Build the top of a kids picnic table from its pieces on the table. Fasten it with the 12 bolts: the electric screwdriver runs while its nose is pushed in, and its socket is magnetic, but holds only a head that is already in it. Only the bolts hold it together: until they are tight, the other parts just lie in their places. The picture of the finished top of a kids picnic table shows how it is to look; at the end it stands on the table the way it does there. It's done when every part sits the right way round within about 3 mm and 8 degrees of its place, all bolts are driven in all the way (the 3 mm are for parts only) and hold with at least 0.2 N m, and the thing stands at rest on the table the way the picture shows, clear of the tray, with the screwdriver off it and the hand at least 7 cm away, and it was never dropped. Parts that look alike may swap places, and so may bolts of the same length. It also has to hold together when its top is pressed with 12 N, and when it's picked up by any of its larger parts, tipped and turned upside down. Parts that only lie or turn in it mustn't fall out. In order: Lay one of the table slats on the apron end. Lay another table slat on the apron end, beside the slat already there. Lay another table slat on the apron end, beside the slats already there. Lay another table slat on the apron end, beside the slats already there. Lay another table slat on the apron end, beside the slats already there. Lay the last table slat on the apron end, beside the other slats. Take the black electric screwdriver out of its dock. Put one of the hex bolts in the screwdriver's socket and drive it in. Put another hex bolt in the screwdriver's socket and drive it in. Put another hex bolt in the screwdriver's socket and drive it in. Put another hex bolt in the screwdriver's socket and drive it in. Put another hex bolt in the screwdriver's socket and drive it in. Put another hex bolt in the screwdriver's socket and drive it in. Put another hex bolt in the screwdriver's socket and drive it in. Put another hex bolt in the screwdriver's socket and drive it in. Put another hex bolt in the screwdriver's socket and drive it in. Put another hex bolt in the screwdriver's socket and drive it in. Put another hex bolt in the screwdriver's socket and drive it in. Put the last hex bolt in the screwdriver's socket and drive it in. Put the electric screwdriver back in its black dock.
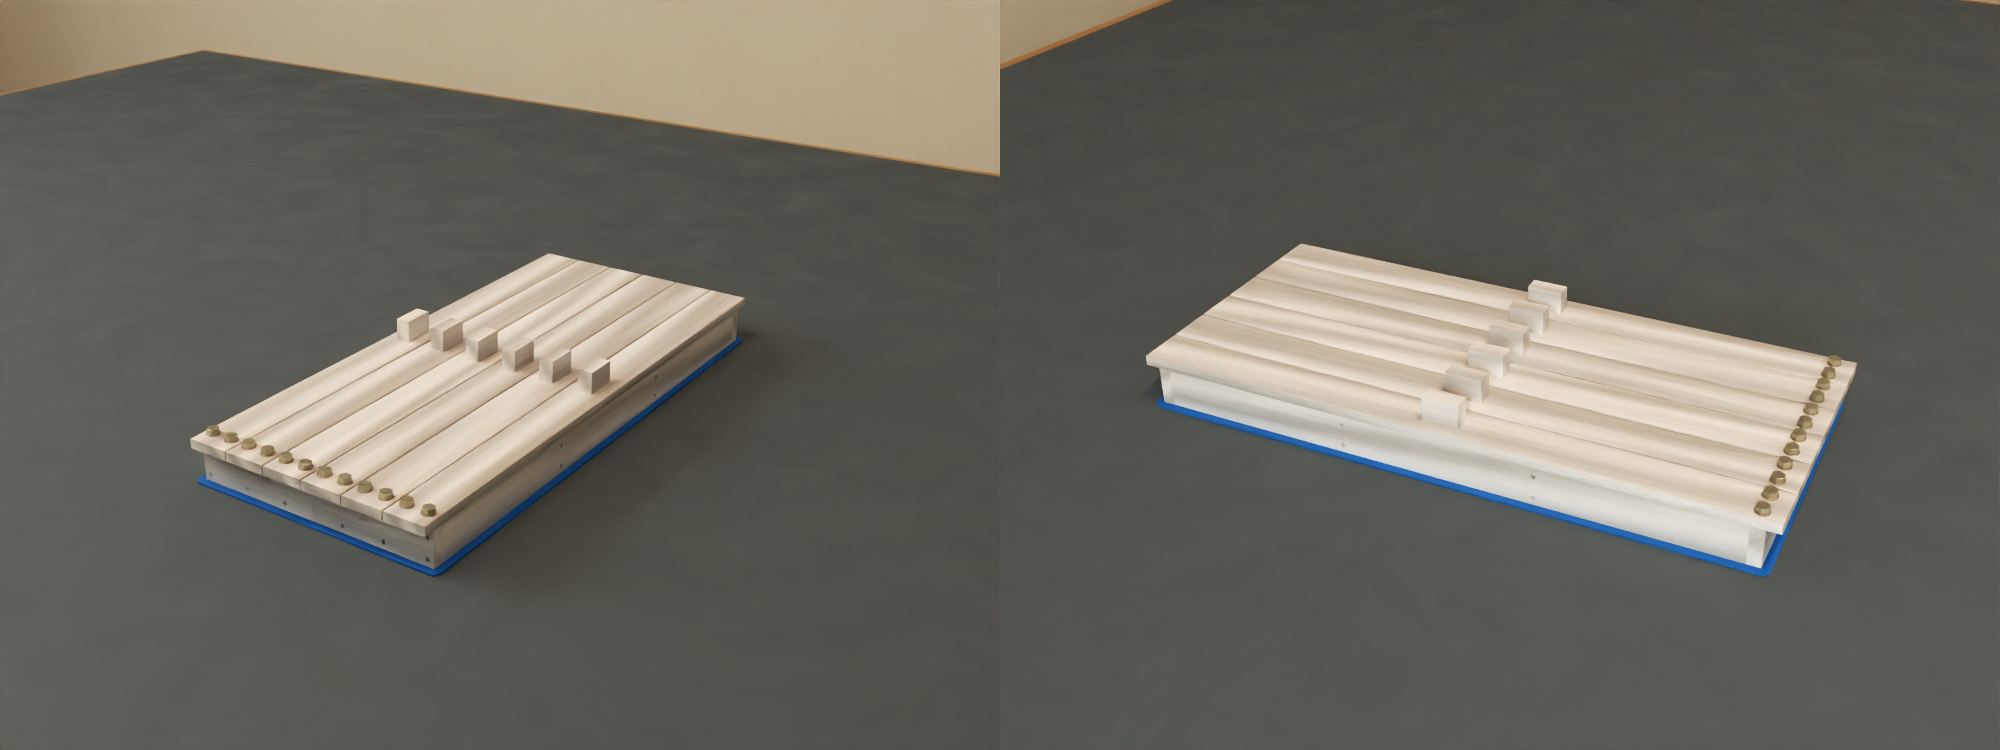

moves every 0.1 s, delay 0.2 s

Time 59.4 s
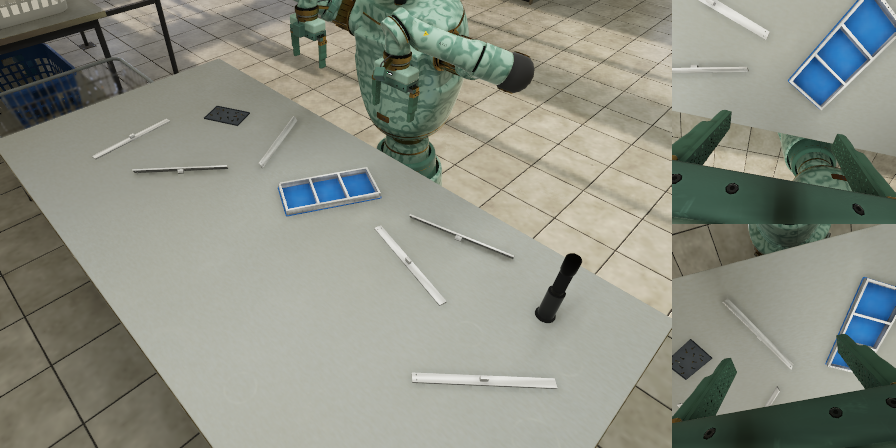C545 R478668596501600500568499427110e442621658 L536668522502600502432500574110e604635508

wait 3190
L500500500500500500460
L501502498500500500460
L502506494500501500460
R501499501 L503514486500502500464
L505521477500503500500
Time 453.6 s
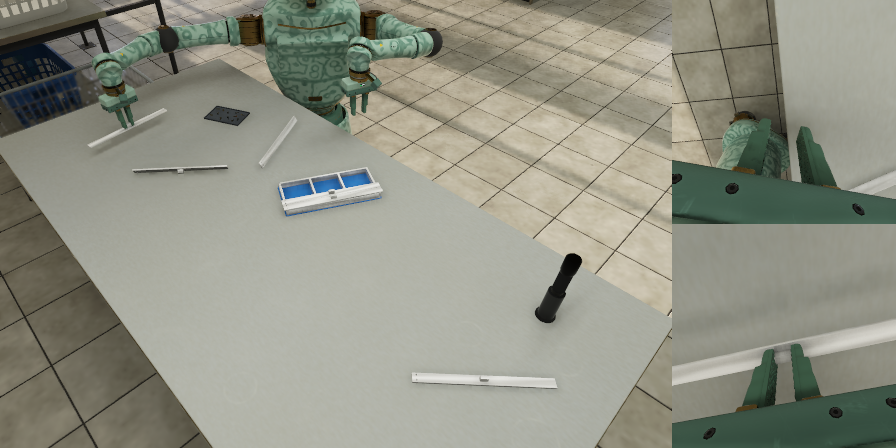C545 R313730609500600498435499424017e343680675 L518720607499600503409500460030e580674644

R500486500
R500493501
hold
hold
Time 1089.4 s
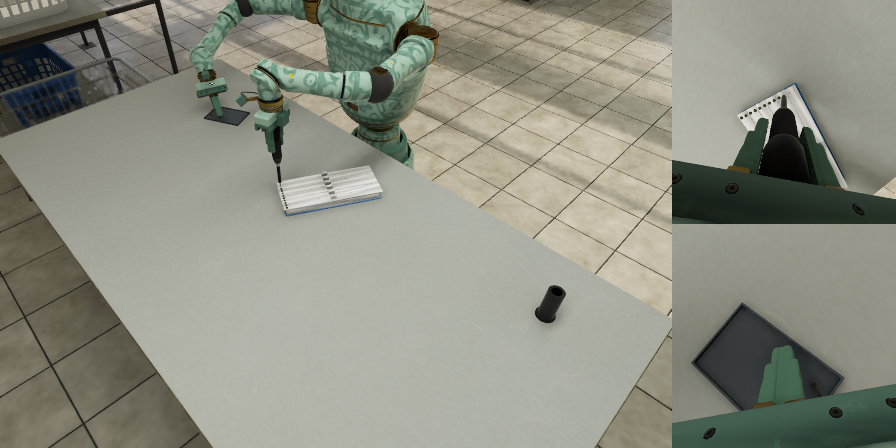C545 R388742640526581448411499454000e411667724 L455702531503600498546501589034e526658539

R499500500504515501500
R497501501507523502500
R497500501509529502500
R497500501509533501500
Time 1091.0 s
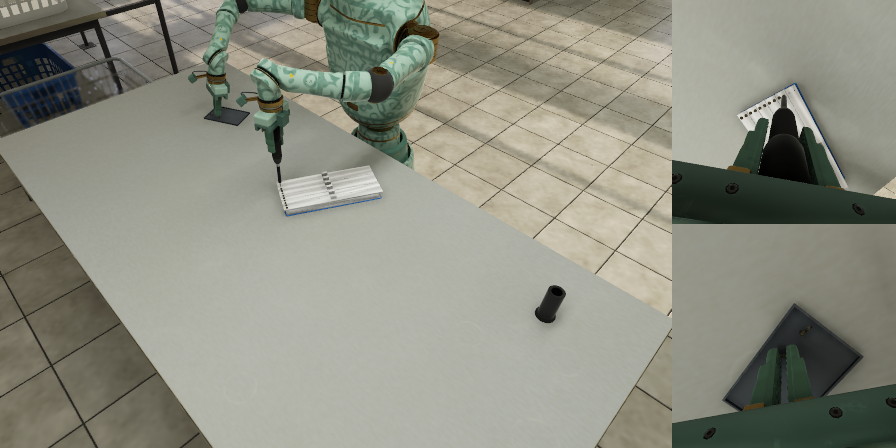C545 R386742642488599495464501593008e407661711 L455702531503600498546501589034e526658539

R504499500501535490500
R504499499499535490500e500502498
R503498499497535490500
R502498499496535490500
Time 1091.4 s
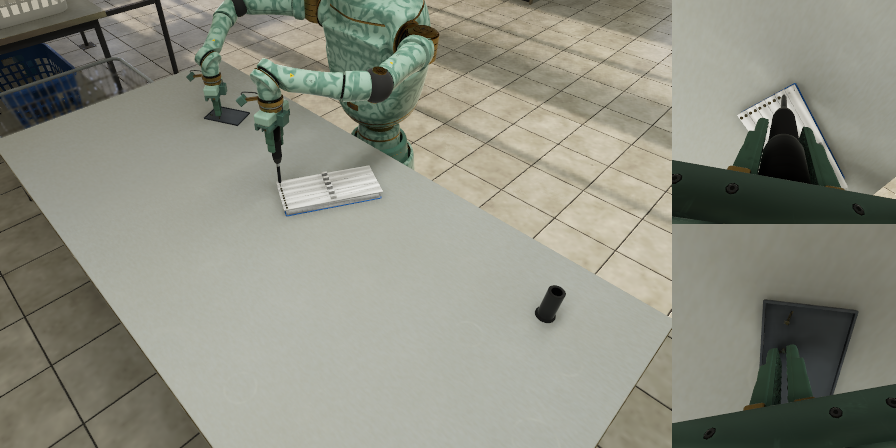C545 R387742642502600500517500599008e407663709 L455702531503600498546501589034e526657539

R502499498495534491500
R501499497494532493500
R502498497493533493500
R501498497492533494500
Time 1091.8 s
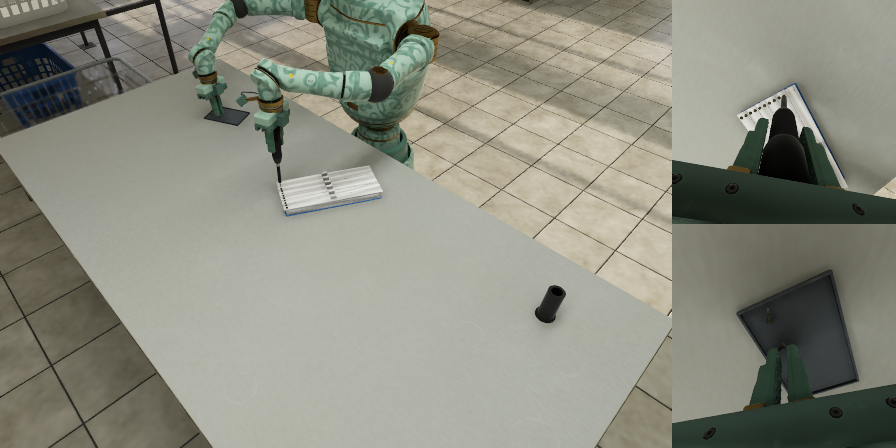C545 R388741641513599489563500578008e408665713 L455702531503600498546501589034e526657539

R501500497493530495500
R501501498494525496500
R500501499495517497500
R500502500497509498500
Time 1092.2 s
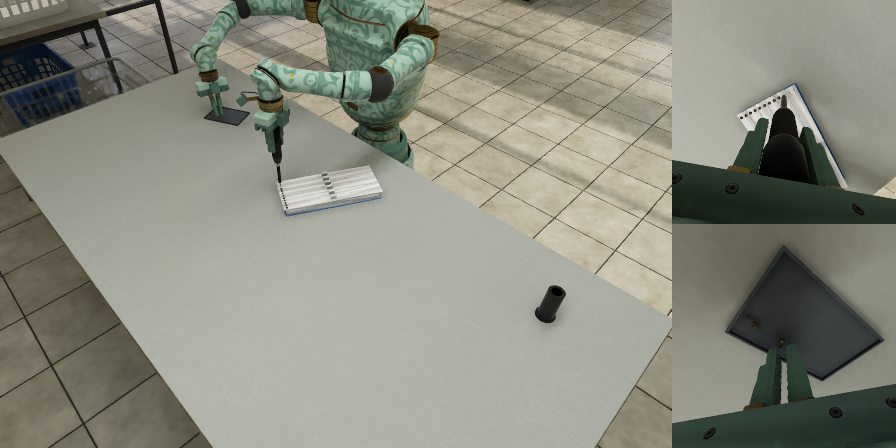C545 R388741640513596475589500546008e409667718 L455702531503600498546501589034e526657539

R501501500499504499500
R501500500
hold
hold
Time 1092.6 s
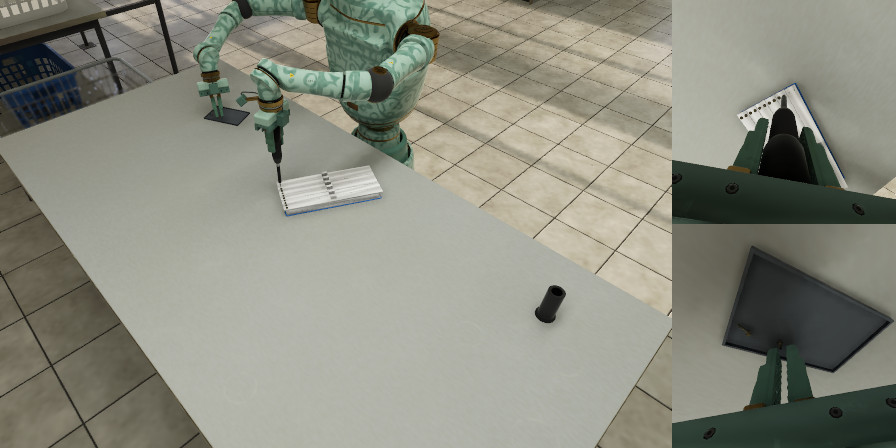C545 R388742639511594468596498530008e411668721 L455702531503600498546501589034e526657539

hold
hold
hold
hold
hold
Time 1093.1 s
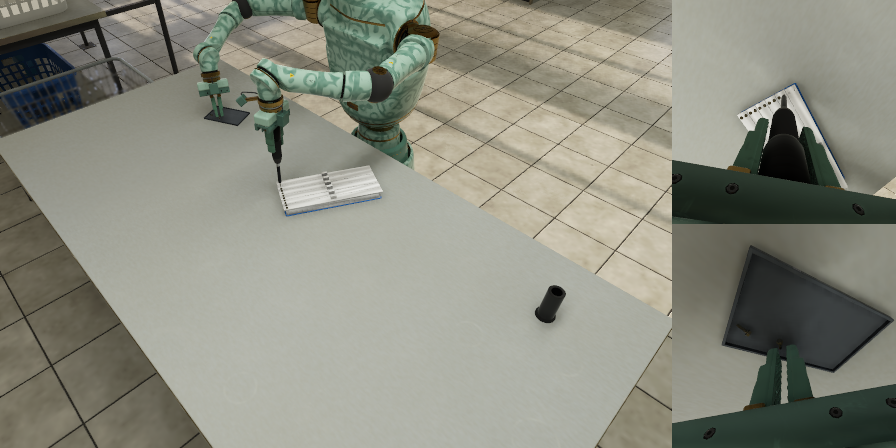C545 R388742639511594468595499530008e410668721 L455702531503600498546501589034e526657539

hold
hold
hold
hold
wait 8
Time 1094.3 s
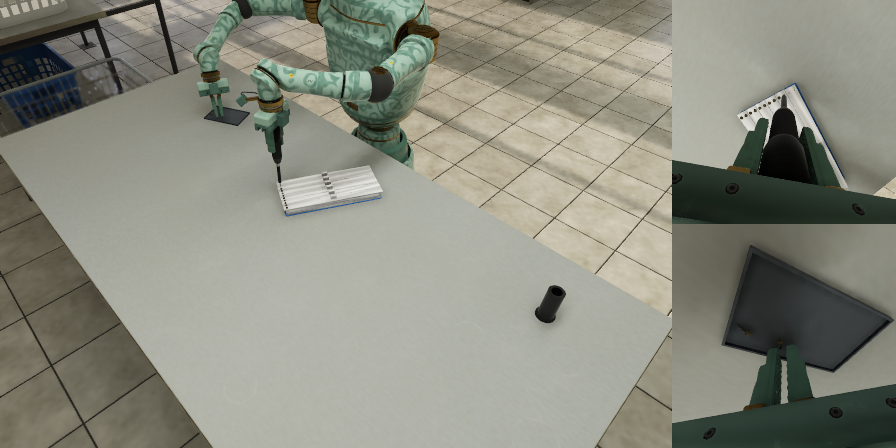C545 R388742639511594468595499530008e410668721 L455702531503600498546501589034e526657539

hold
hold
hold
hold
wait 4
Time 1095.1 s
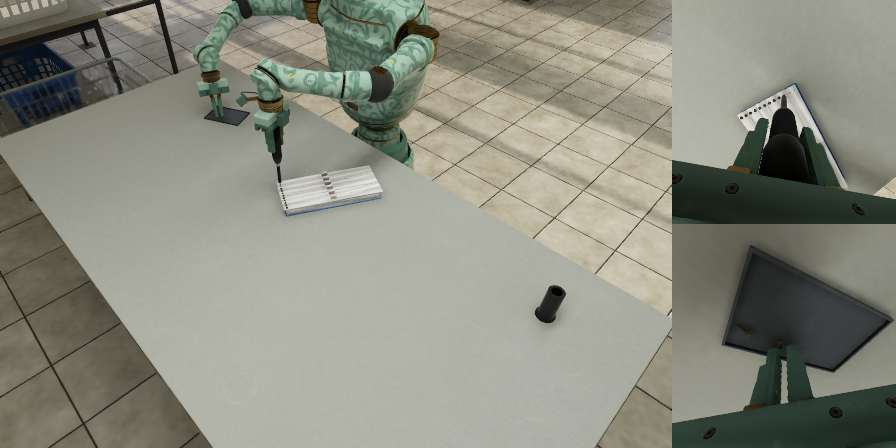C545 R388742639511594468595499530008e410668721 L455702531503600498546501589034e526657539

hold
hold
hold
hold
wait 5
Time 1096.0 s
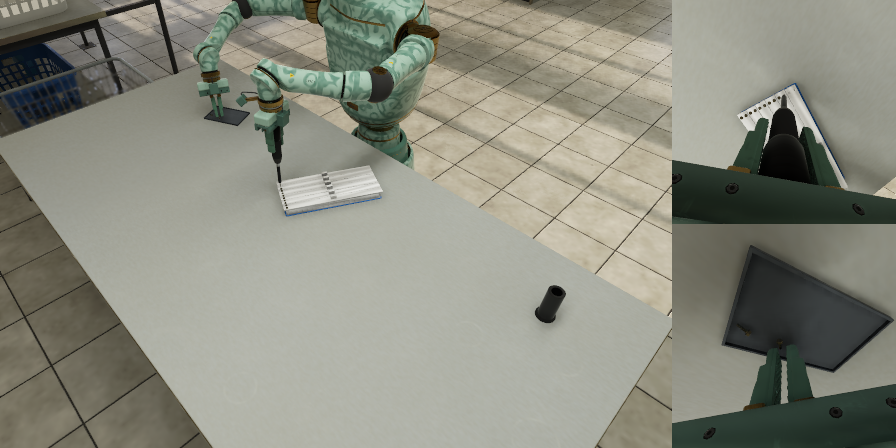C545 R388742639511594468595499530008e410668721 L455702531503600498546501589034e526657539

hold
hold
hold
hold
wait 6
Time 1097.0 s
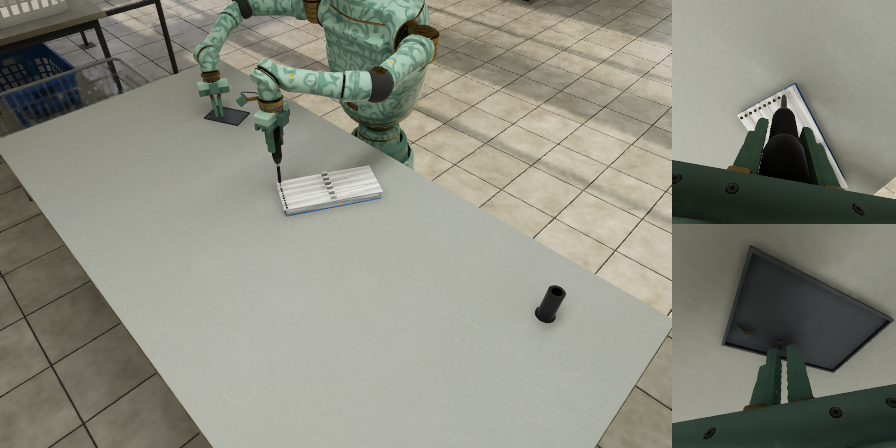C545 R388742639511594468595499530008e410668721 L455702531503600498546501589034e526657539

hold
hold
hold
hold
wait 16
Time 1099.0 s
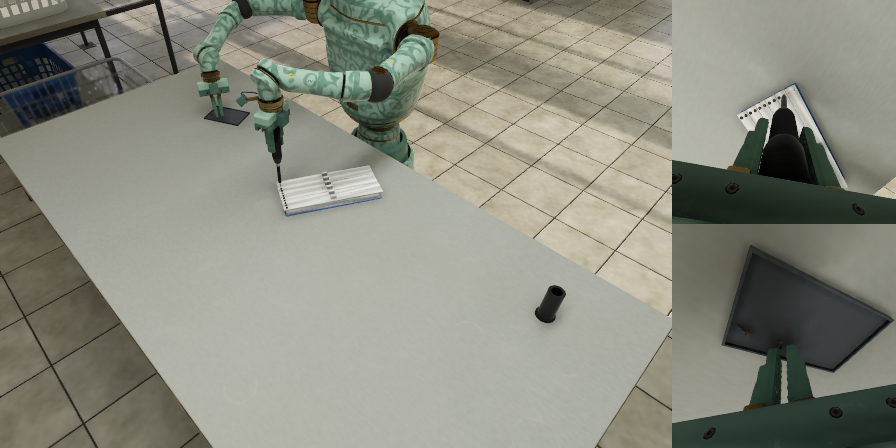C545 R388742639511594468595499530008e410668721 L455702531503600498546501589034e526657539

hold
hold
hold
hold
R500500500500503500500
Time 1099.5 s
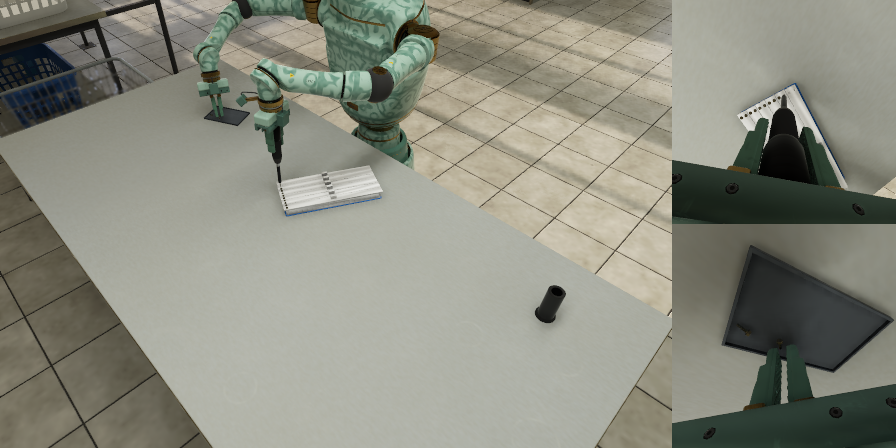C545 R388742639511594468595499530008e410668721 L455702531503600498546501589034e526657539

R499501498500510500500 L501500500
R499503498500514501500 L501501500
R500503499 L501502500
R500503500500503500500
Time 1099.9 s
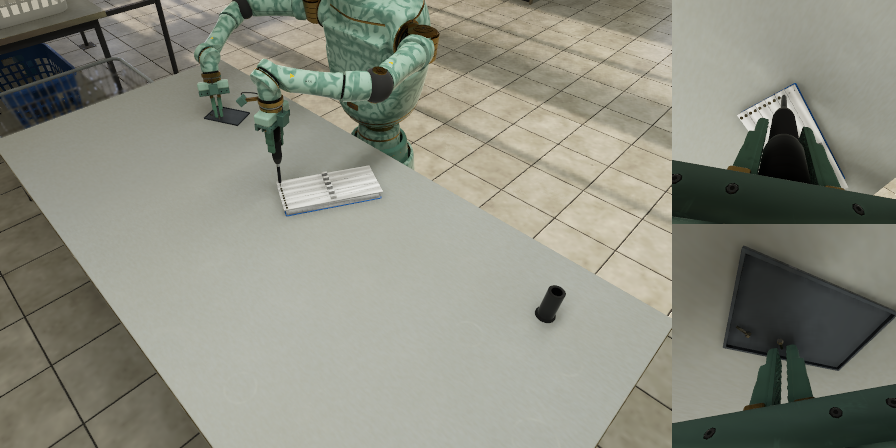C545 R388742638508594468598499521008e411669721 L455702531503600498546501589034e526658539

L500500501
R500502501 L500500501
L501500501
L501500501
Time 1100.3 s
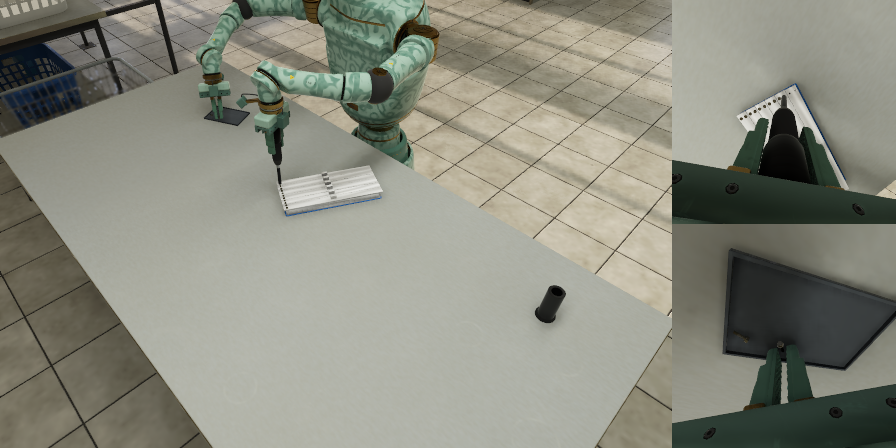C545 R387744638506594467599499516008e411669721 L455703531503600498546501589034e526658539

hold
hold
R500500500500500500503
R500500500500500500503
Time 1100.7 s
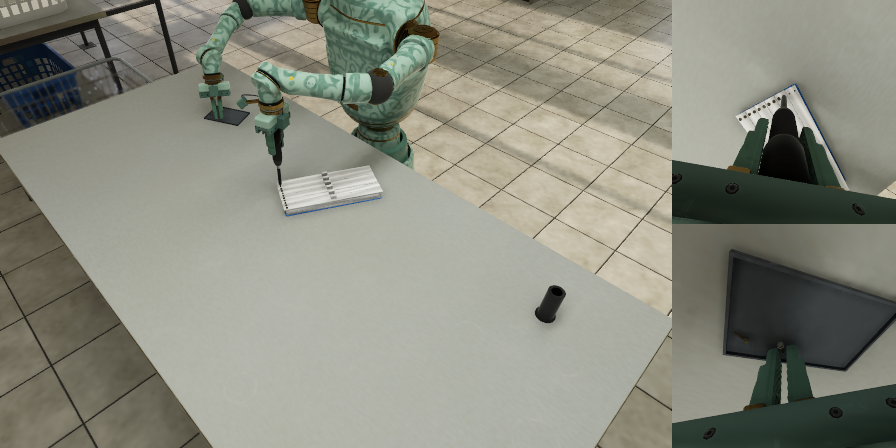C545 R387744638506594467599499516008e411669721 L455704531503600498546501589034e526659539

R500500500500500500503
R501500500500500500496
hold
hold
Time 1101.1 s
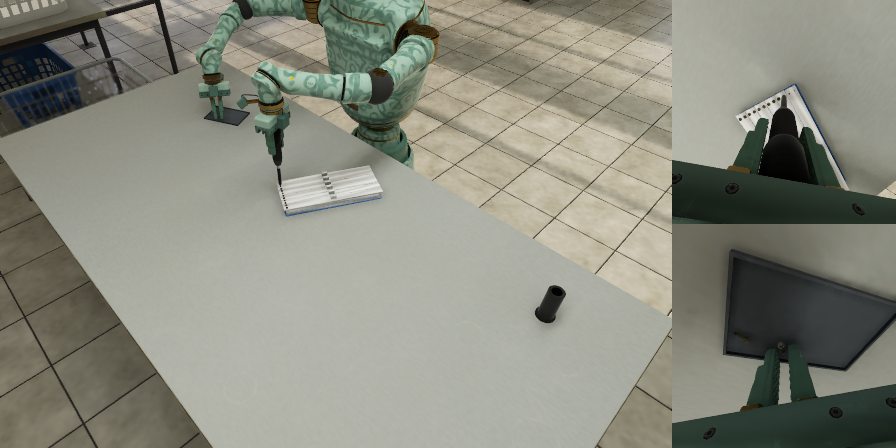C545 R387744638506594467599499516012e411669721 L455704531503600498546501589034e526659539

R500500501499500500495
hold
R500500501500500500500
R501500500
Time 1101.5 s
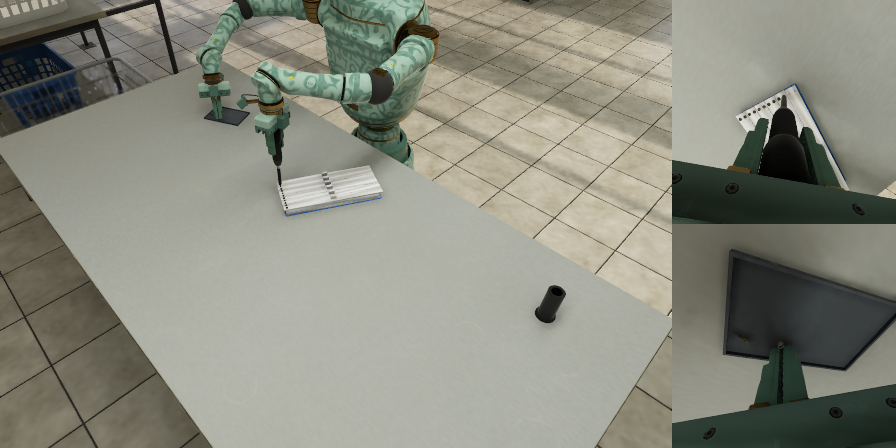C545 R387744638506594467599499516002e411669721 L455704531503600498546501589034e526659539

hold
hold
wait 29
R500498500 L501499500
R500495500 L501501501
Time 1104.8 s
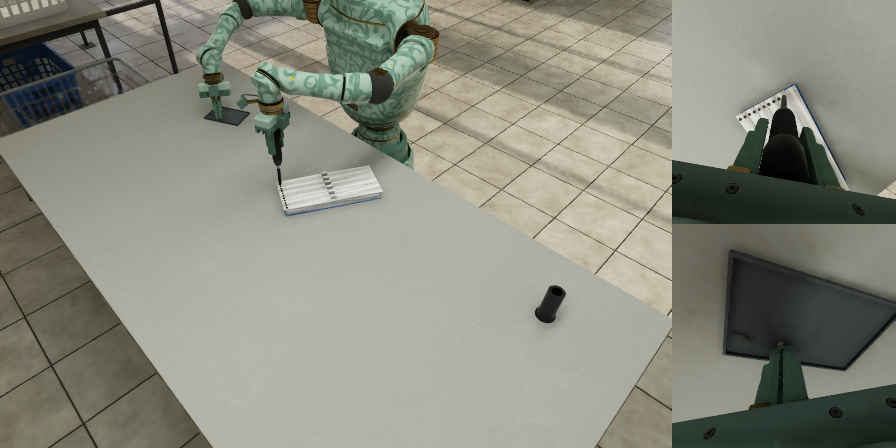C545 R387744638506594467599499516002e411669722 L455704531503600498546501589034e526659539

R501489500500499500500 L501502501
R502484500500498500500 L500502500
R503483497501493501500e498491497 L500501500
R505484494502485502500 L501501501
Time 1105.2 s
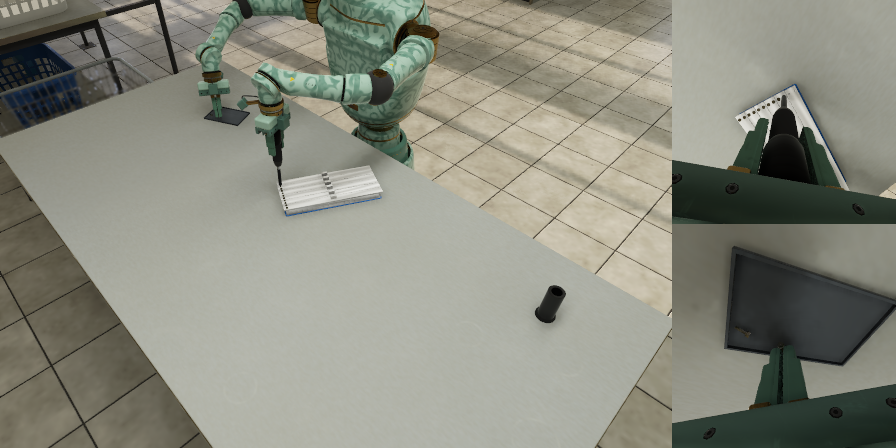C545 R388740638507594467599499517002e411668722 L455705531503600498546501589034e526659539

R508488492502478502500 L501501501
R510493492503473502500 L501503500
R511497491504468502500 L500504500
R511497489504465503500 L500505500
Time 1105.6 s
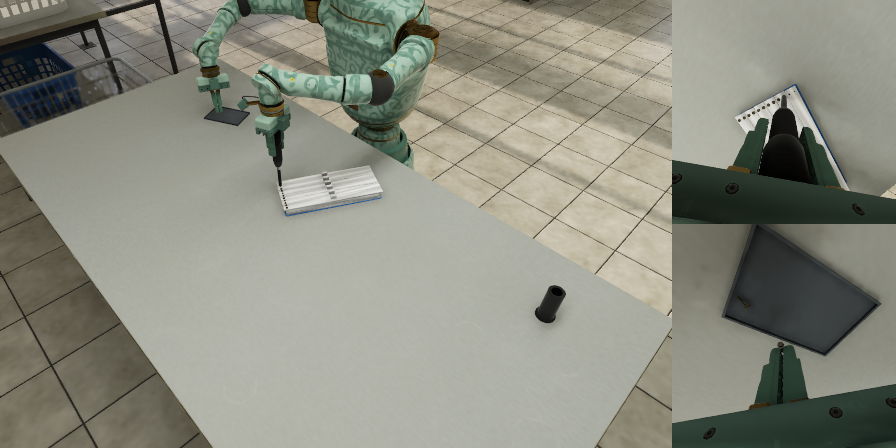C545 R390735636512595472592501540002e410666719 L455705531502600498546501589034e527660538

R511497488504464503500
R511498488504464504500
R511499488503464504500 L501503500
R509499489502466504500e498491476
